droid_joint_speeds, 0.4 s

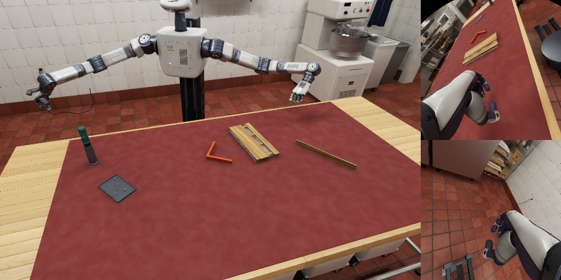R joints 55 58 -41 49 28 -89 86, 526 -725 77, 0 0 -100, -22 -97 0, 11, tips 18 29 106, 17 66 108, 6 44 74, -10 40 66, -21 39 60. L joints -47 53 82 62 92 -106 -93, 117 733 92, -1 0 -100, -82 58 1, 17, tips 17 -24 106, 17 -70 108, 6 -43 74, -10 -40 66, -21 -39 59. Torso joints 630. Base. Camera 1588 561 833, -78 -19 -59, -24 97 0

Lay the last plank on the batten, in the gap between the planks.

[0.00, 0.00, 0.00, -0.01, 0.00, 0.00, 0.00, 0.88, 0.000, 0.000, 0.000, 0.000, 0.000, 0.000, 0.000, 0.000, 0.000, 0.000, 0.000, 0.000, 0.000, 0.000, 0.000, 0.00, 0.00, 0.00, 0.01, 0.00, 0.00, 0.00, 0.82, 0.000, 0.000, 0.000, 0.000, 0.000, 0.000, 0.000, 0.000, 0.000, 0.000, 0.000, 0.000, 0.000, 0.000, 0.000, 0.000, -0.129, 0.224, 0.479]
